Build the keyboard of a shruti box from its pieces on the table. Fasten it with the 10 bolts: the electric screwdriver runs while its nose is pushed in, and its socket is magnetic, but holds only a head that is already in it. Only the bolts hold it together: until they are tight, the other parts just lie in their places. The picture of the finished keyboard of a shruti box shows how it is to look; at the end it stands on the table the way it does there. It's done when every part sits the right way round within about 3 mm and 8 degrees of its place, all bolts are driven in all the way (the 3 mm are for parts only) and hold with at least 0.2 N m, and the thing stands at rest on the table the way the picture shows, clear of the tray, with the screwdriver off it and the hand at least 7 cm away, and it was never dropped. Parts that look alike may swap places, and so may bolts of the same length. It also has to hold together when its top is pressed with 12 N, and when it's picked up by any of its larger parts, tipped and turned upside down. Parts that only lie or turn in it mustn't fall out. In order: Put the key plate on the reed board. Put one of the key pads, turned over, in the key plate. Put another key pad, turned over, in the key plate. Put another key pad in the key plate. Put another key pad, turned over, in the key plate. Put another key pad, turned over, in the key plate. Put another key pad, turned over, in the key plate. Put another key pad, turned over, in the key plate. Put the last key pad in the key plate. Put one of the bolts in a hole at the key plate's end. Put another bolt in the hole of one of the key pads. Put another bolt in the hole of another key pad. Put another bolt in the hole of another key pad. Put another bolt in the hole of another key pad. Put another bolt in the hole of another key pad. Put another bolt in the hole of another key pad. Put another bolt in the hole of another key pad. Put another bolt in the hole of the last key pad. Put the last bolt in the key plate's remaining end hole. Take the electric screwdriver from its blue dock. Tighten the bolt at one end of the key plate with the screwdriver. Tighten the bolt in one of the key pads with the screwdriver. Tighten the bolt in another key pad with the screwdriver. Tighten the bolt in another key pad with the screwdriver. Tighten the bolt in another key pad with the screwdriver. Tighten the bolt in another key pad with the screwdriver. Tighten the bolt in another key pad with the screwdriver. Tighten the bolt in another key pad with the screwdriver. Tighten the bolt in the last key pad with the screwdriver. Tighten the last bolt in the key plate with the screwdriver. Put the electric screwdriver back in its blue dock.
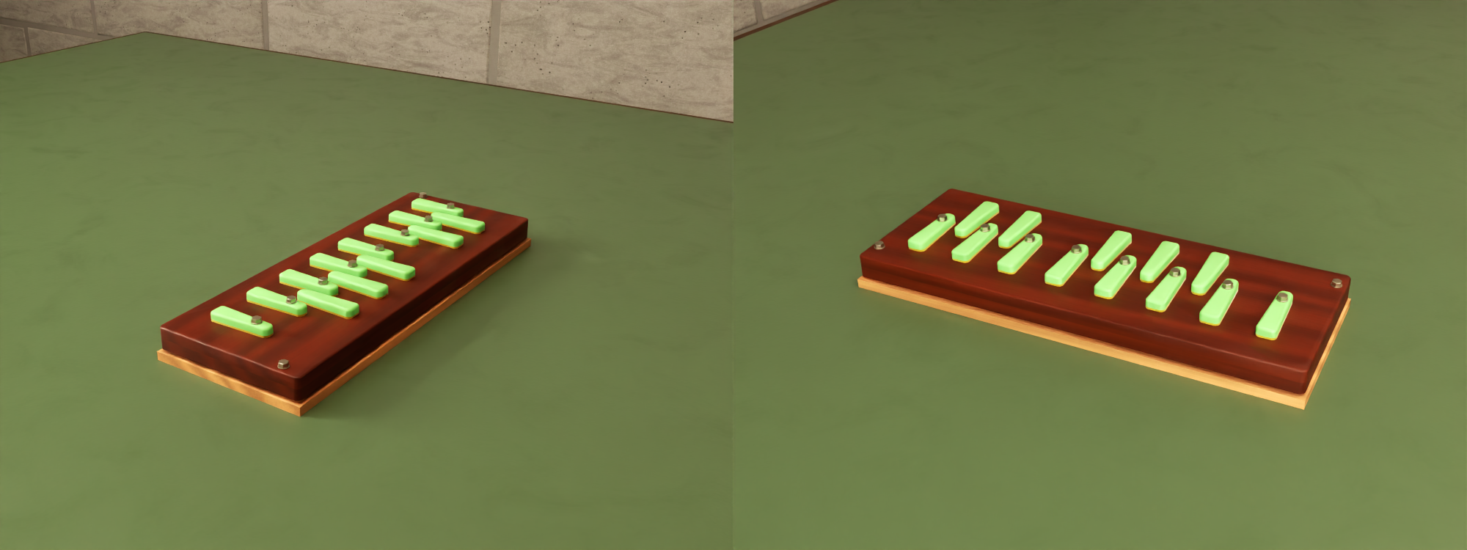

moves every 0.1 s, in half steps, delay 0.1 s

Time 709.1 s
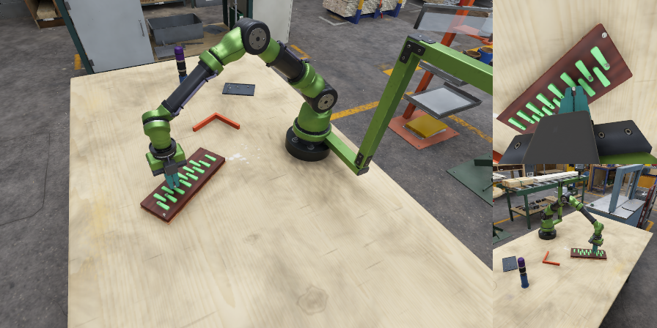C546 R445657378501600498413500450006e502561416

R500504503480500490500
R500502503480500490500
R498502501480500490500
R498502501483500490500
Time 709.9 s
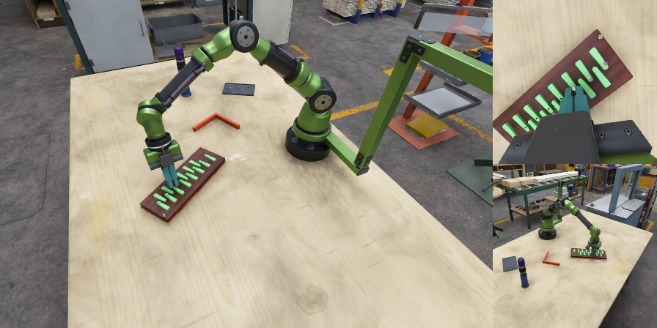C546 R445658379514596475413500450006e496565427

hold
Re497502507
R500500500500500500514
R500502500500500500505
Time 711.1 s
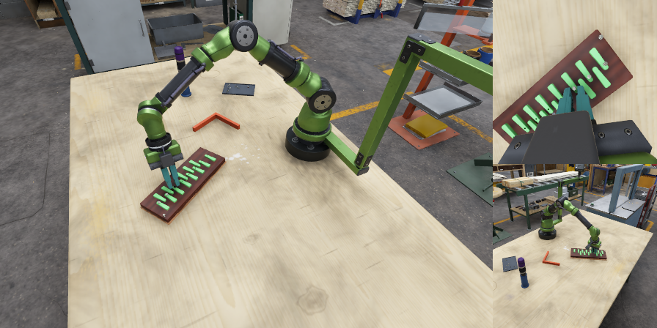C546 R445658379514596475413500450011e495566428

hold
hold
hold
hold
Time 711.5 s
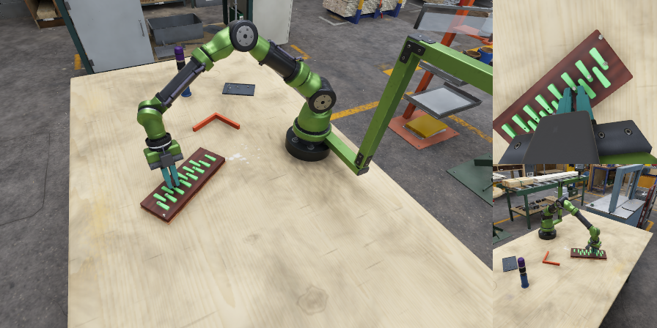C546 R445658379514596475413500450011e495566428

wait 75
R501498502
R501494502501500502504
R501484509504502502500
R504476519507502503500
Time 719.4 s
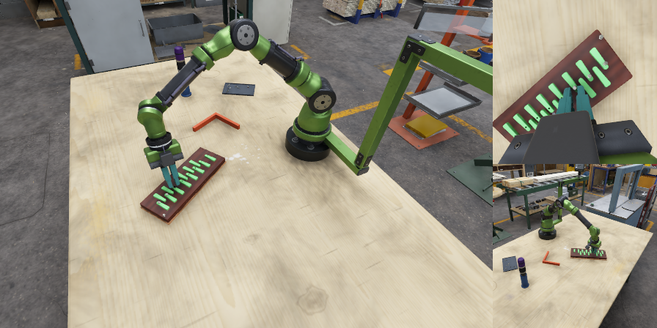C546 R445657379513596475413499450011e496565428

R508468539512504506500
R513464559519506509497
R517468579523508511500
R521476591524510512500
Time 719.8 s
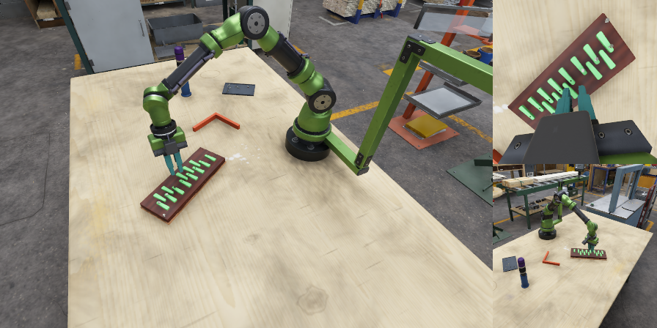C546 R447650389508599485411500454015e502558429

R523482600524510512500
R523486604524508510500
R525490606523506508500
R525494606520506508500
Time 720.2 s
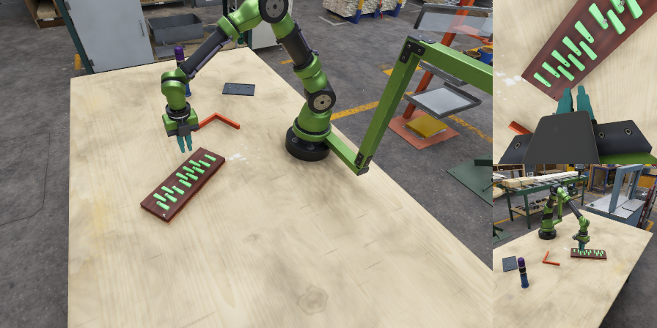C546 R453646413498600504408500460012e516547432

R526496604520508508500
R529496602520508508500
R529496602520506508500
R529498602520506508500
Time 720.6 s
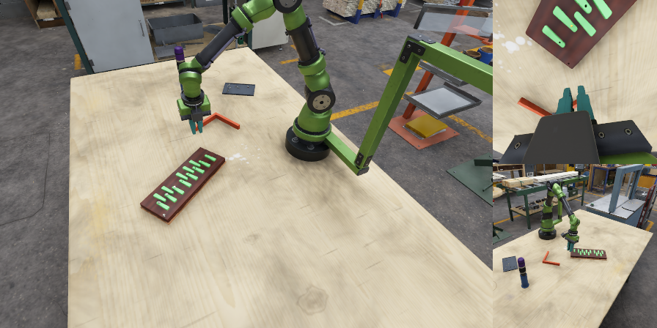C546 R458646432493598517407499464012e522543434

R531500601521506505500
R532500603519508506500
R535500603519508506500
R538502603519506506500
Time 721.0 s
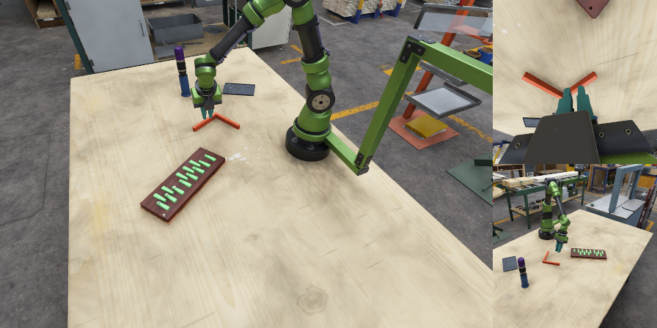C546 R465645457489594532405500470012e530540437

R541504601519506506500
R543506600518506504500
R545506596520506503500
R546506595521506505500
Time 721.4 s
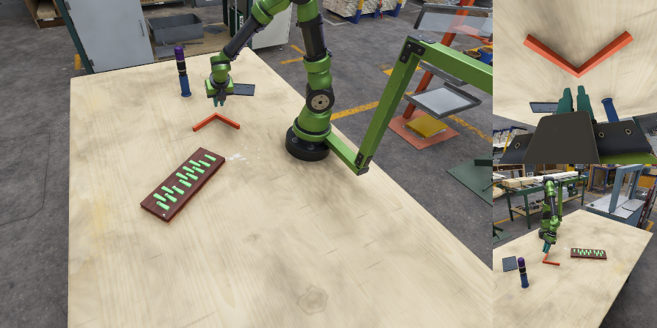C546 R473646476488589544404500473012e532539438

R547506592521506505500
R548506591521506505500
R549508588521508505500
R551510587521508505500
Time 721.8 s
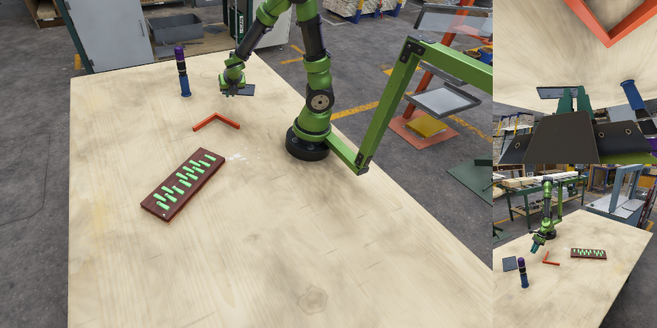C546 R485648498487580558402500478012e531539440

R552512588522508504500
R552516588525508504500e462518530
R551520584525508504500
R545522576525508504500
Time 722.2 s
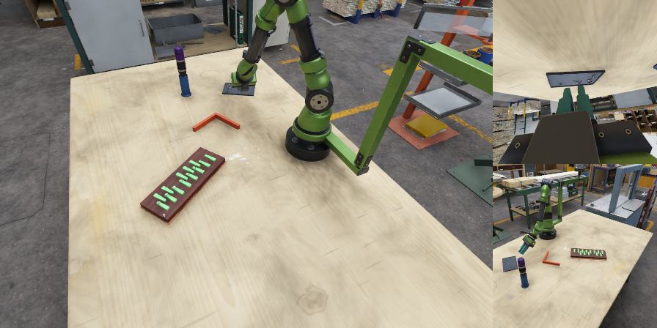C546 R494651514489570570401501483012e526542444

R536524563522508504500
R527526547520506503500
R516520528514502502500
R508514514508502501500
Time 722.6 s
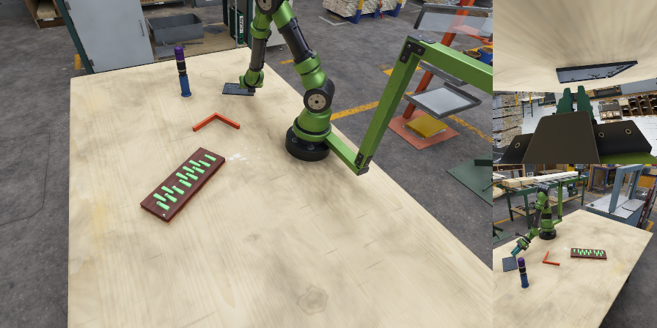C546 R502657527491558581401500488012e515550455

hold
R500502503
hold
hold
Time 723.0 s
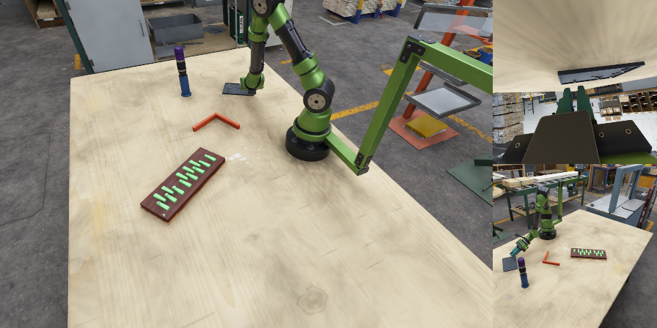C546 R502658527491557582401500489012e513551455

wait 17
R500500503
R499502513
R498504528
R494508544
R494510549498498501500
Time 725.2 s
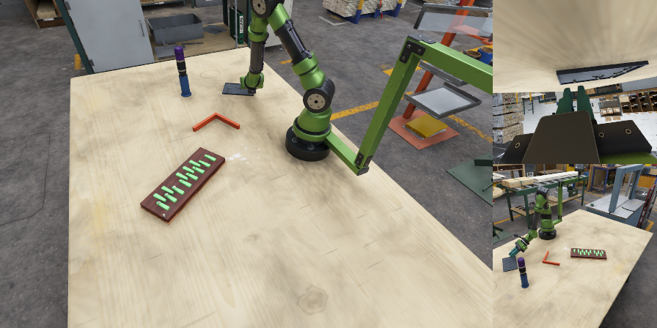C546 R502658530491557582401500489012e513552457

R497512540
R498514524
R498514511
R498512504
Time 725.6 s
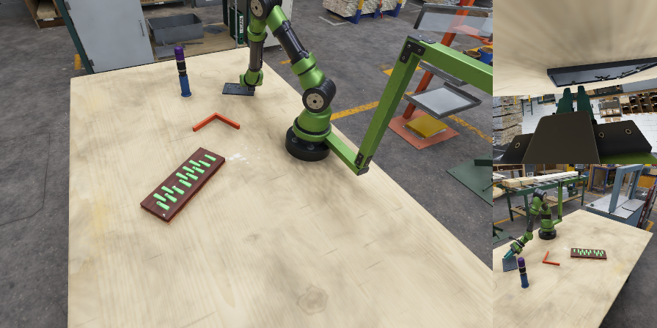C546 R501661539490558581401500488012e512555463

R500510500
R500506500500500500488
hold
hold
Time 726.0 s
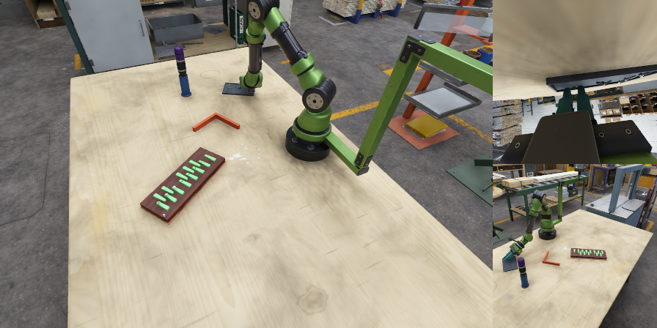C546 R501663539490558581401500488012e511557464

hold
hold
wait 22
R500496500
R498486494
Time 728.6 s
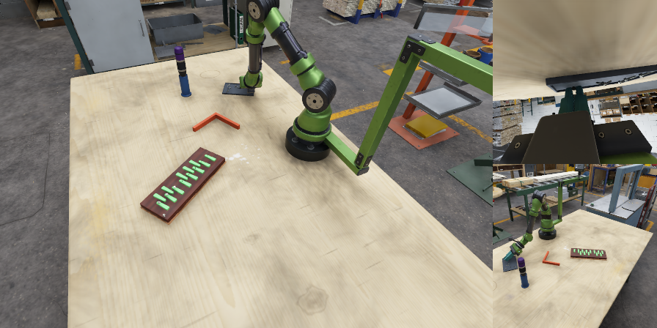C546 R501663539490558581401500488006e511557464

R493474487497498500500
R484462472492496499500
R476454456489496498500
R468456439486494498500
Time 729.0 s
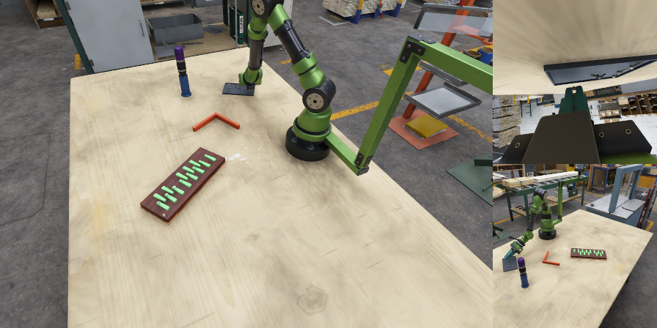C546 R499656535489561579401500486006e516550456

R462462427483492497500
R456470418480492497500
R452476414482492496500
R451482412483492497500e533480461
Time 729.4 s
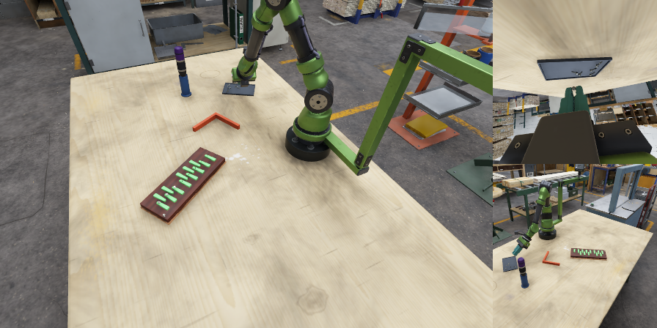C546 R492649521487569571402500481006e522544446

R454488412485494496500
R457490413485494496500
R455494411485494496500
R457496410486494498500
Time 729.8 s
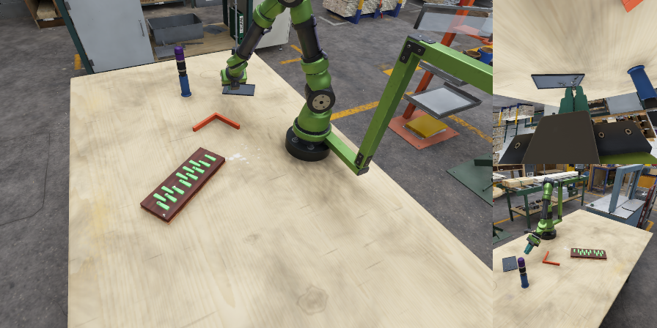C546 R480646500484578561403500476006e530540438

R459496409488494497500
R460496408486494495500
R459496406486494495500
R464498405488496497500
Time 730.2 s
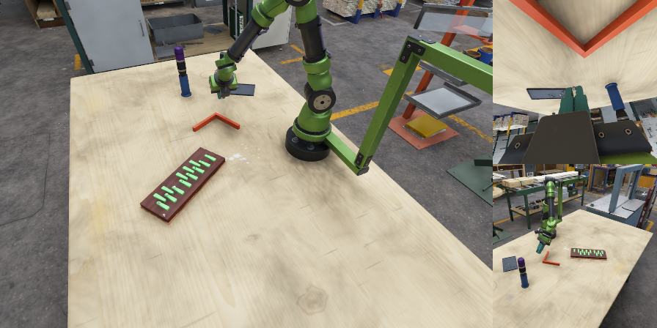C546 R472645480484584552404500471006e531539435

R467500403488496497500
R467500403488494497500
R468500402486494495500
R471500402486494495500
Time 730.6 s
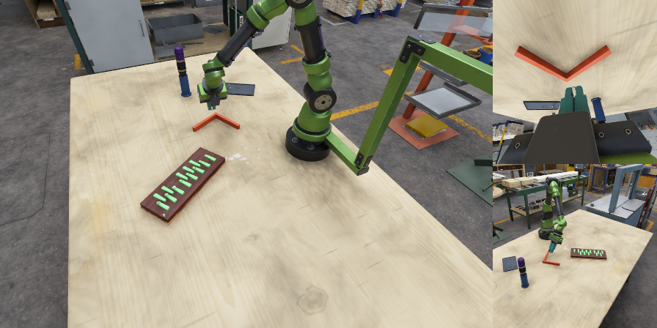C546 R464644460485588544405500468006e529540432

R474502403488494497500
R476504402488494497500
R477506400486494495500
R478506398486494495500
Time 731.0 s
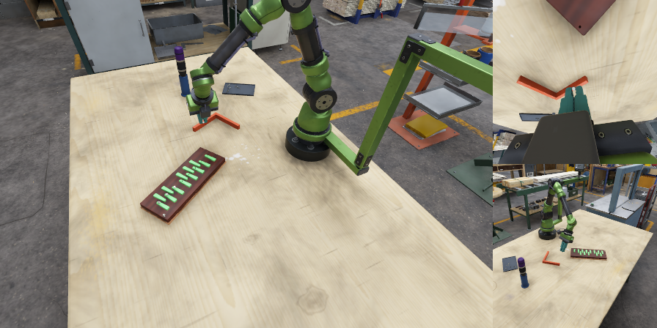C546 R459645441486592537407500464006e526541429

R478506398486494495500
R479508399485494493500
R482510400484492495500
R484512400484492495500
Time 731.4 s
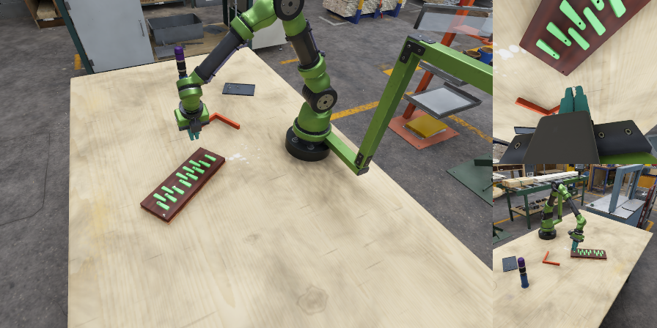C546 R455646419489596527408500460006e520545425

R484512400485492493500
R484518406484492492500
R487522413483492493500
R488524429484494495500
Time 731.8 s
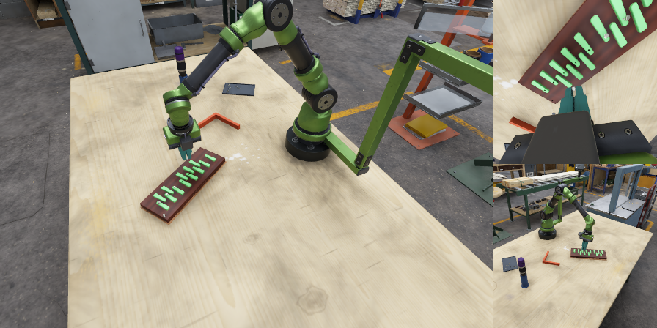C546 R451650396493599514411500454006e511551420

R490524445486494495500
R494520465492496496500
R497514482496498498500
R499506491497498500500
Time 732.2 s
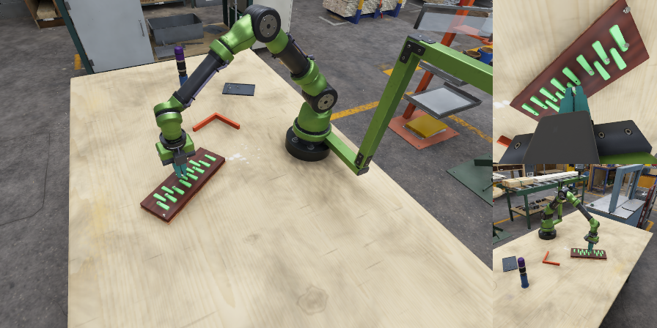C546 R450654386496600506413500451006e507555418

hold
hold
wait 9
R500502500
R498504501502500499500
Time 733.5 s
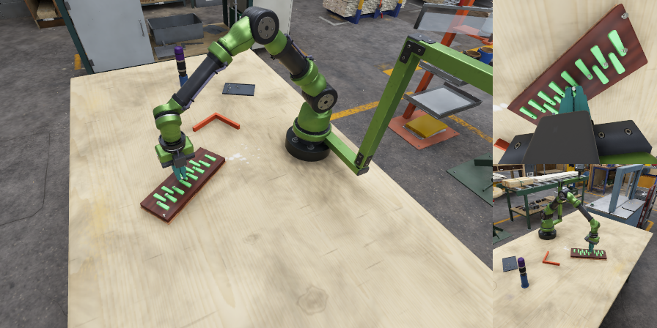C546 R449655385497600505413499450006e507556418

R500506503
R498506501
R500506500
R500504500
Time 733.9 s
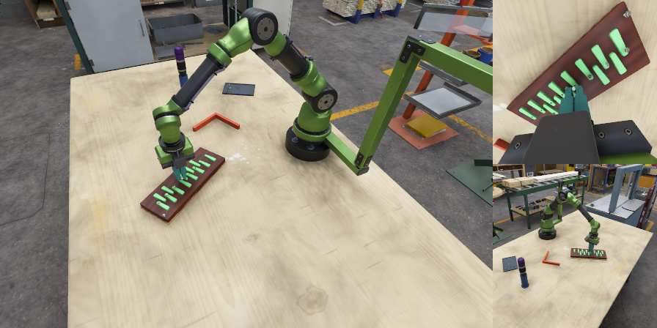C546 R449656385497600506413500450006e506557418

R500504500496500498500
R500504500492502496500
R500502500489500495500
R500502500487500492500
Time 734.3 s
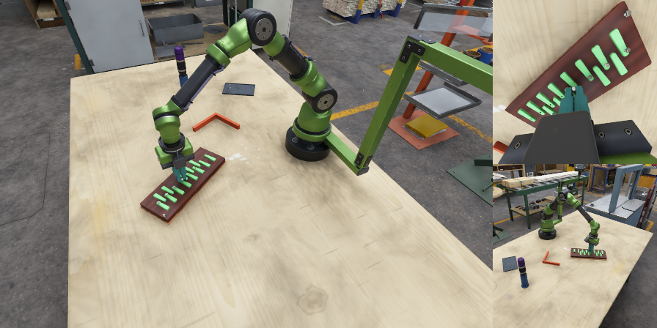C546 R449657385499600503413500451006e505557419

R500502503483500490500
R500504503482500488500
R498504501479500488500
R498504501479500488500
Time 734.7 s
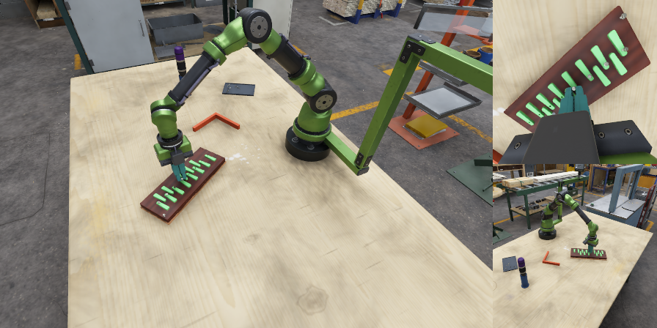C546 R449657386506599490413500451006e502559426

R498502501480500490500
R500502503484500492500
R500500503491500494500
hold
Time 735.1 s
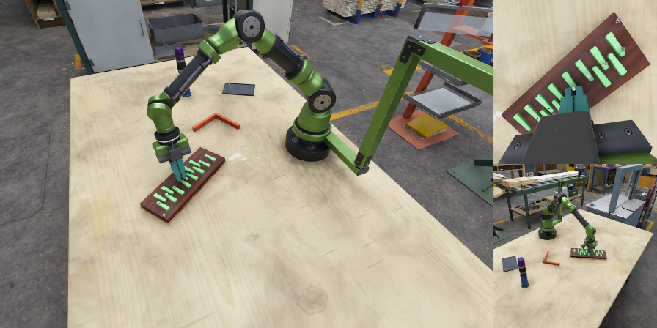C546 R449658386514596476413500451006e499561431

hold
hold
hold
R500500500500500500514
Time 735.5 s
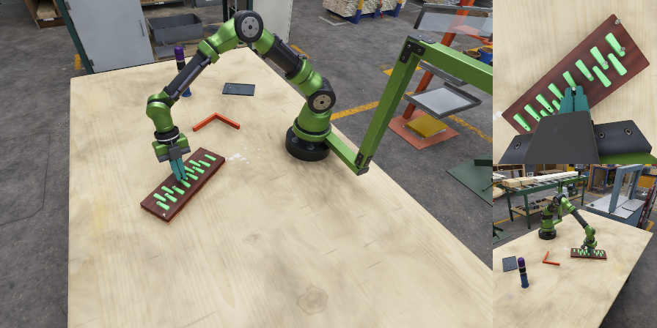C546 R449657386514596476413500451006e499561431

R500500500500500500505
hold
hold
hold
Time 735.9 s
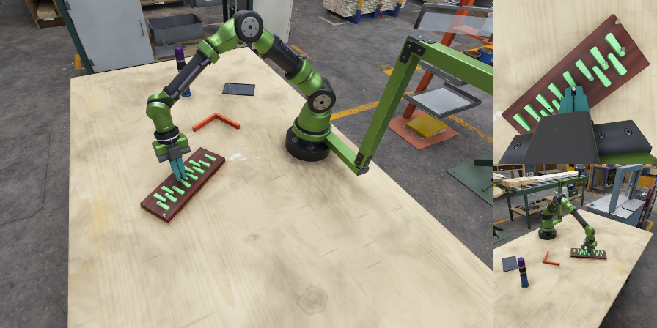C546 R449657386514596476413500450010e499561431

hold
hold
hold
hold
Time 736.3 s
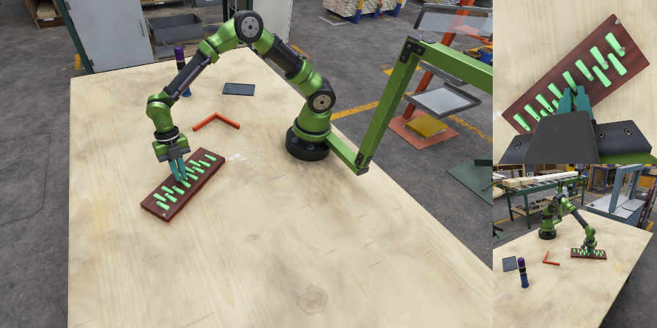C546 R449657386514596476413500451011e499561431

hold
hold
hold
hold
hold
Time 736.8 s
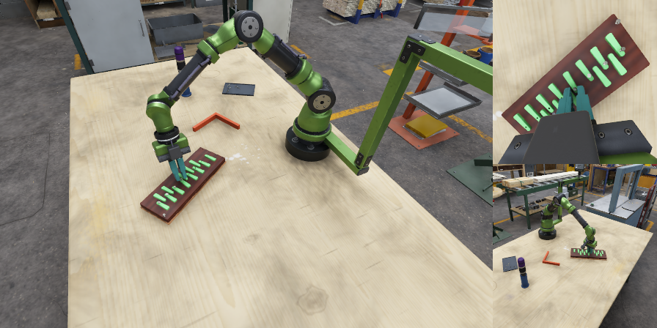C546 R449657386514596476413500450011e499561431

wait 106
R500498500
R500490503500502500504
R498480511501506502500
R500472527501514502500
R500466544503522500500
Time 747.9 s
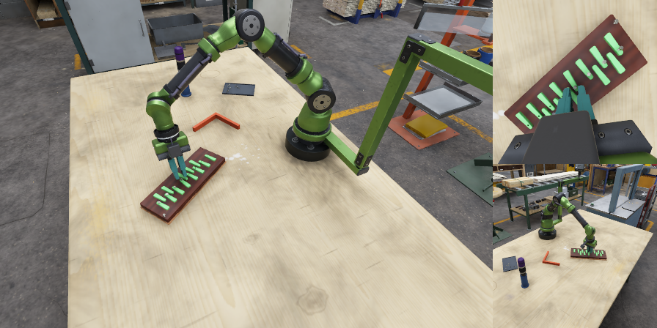C546 R449655388513596476412500453015e501558433

R503468565504528502500
R503472579506534501500
R502480592506536501500
R503484596506534501503
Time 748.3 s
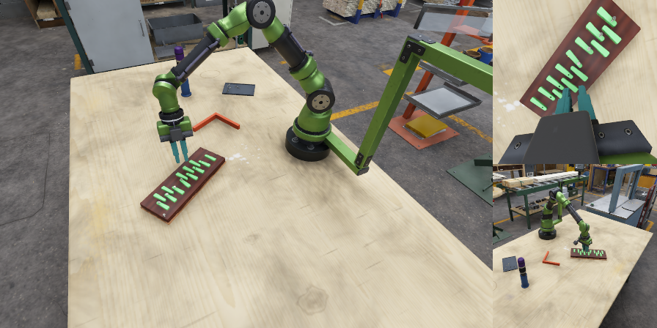C546 R449649400507597477404500471015e507553436

R503488599506532501500
R504490601506530501500
R506494600506528501500
R508496600506528498503
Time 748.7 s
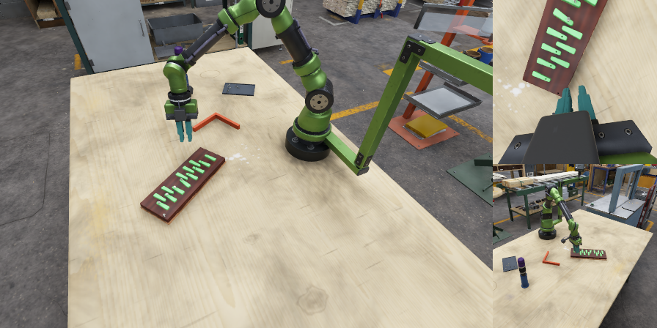C546 R450646421501598479400500495015e514548442

R510498599506526498494
R510500599504526499500
R511500601504526499500
R514502601504526499500
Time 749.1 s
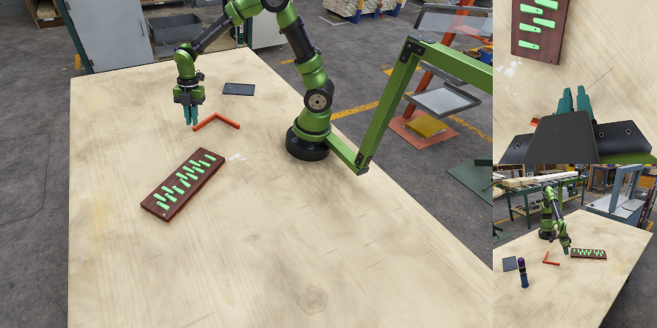C546 R452646445497599483401500517012e519546448

R516502600506526498500
R518504600506528498500
R520504599504528499500
R522506598504526499500
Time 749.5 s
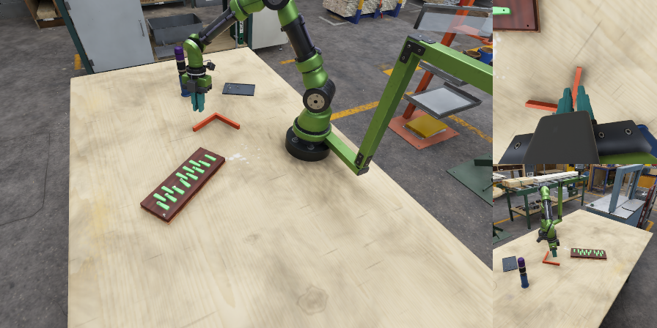C546 R455646463496599487406500534012e520546452

R522506595505526496500e496508518
R525508596505526496500e489510513
R525508596503528498500
R526510597505530496500e483516515
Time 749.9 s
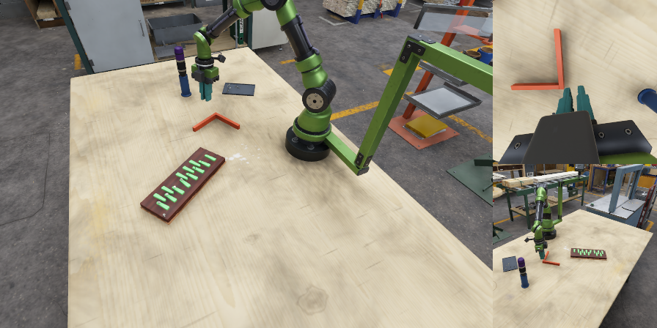C546 R460648487495599491416501554012e519549458

R526512597505530496500
R528514596505530496500e476524518
R530516597505532496500
R527520592505532496500e469534522
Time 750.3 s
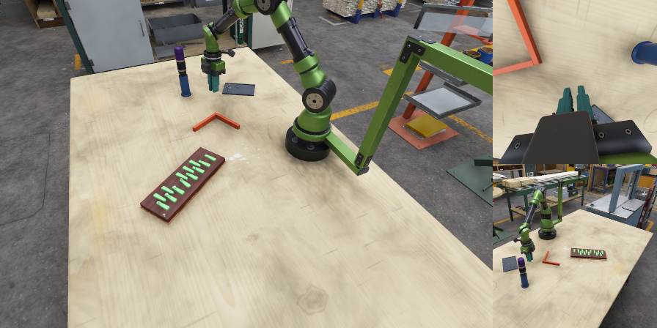C546 R466650505496600494428501569012e515552461

R527524589505534496500e465540523
R524528581505534496500e464544521
R522530568504530495500
R518530552502524496500
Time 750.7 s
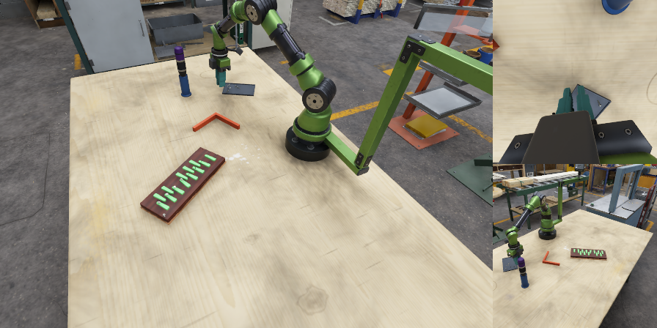C546 R472656525498600498450500586012e507563468

R512526533503518498500
R506518518502512499500
R503510508
hold
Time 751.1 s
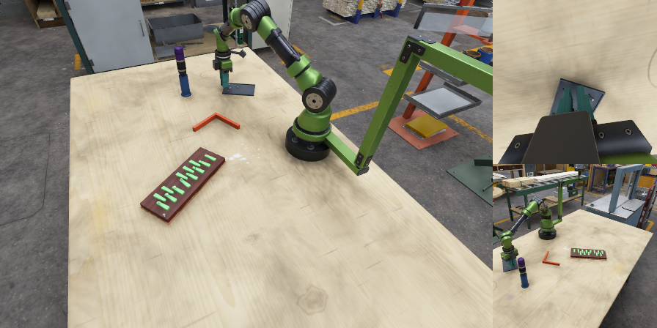C546 R474660532500600499460501591012e505566471

hold
hold
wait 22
R501500502
R515504507500502500500
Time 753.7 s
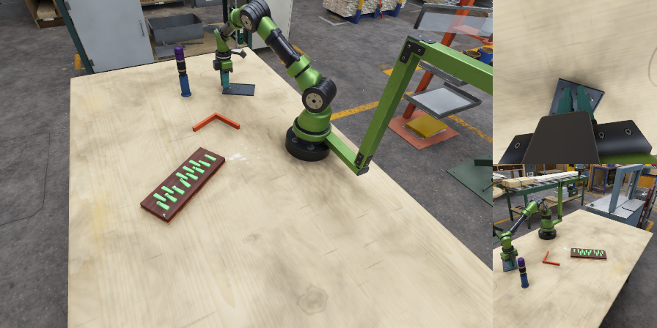C546 R474661532500600499460500592012e505566471

R528506512
R536510516503504500500
R536514516
R524516510500502500500
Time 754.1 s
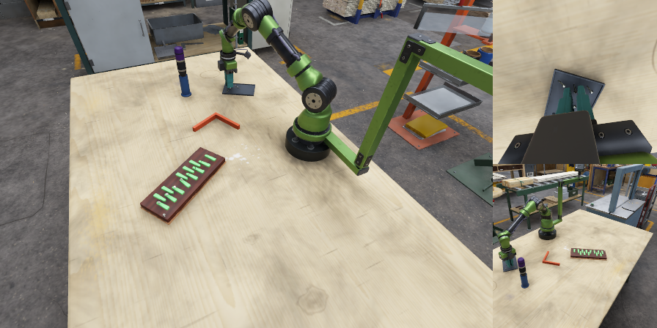C546 R480662534500600501462499592012e507566472

R511516505
R501512502
R500508500500500500488
hold
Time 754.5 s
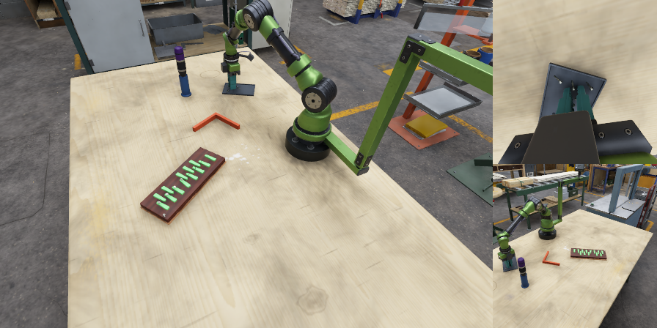C546 R482665535500600500462500593012e508567474

hold
hold
hold
hold
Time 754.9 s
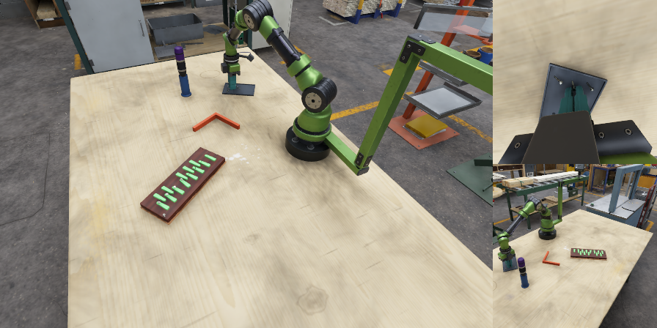C546 R482666535500600500462500593006e508567474

hold
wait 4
Re522492516
hold
hold
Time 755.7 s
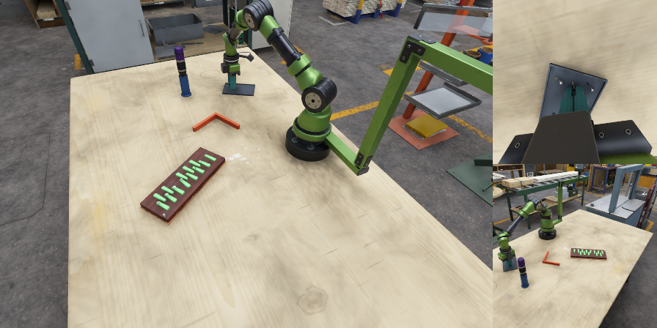C546 R482666535500600500462500593006e510566476

hold
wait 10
R500496500
R498486497502502499500e488498484
R496474491500504497500
